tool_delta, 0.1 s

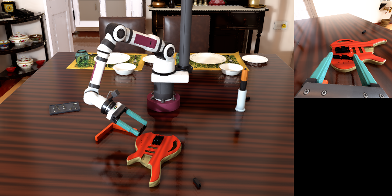R -33 636 1078, 84 43 -34, -44 13 -89, 63. Camera 1467, 0 42 91, 100 1 0

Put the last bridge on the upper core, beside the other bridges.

R501501515504506489490
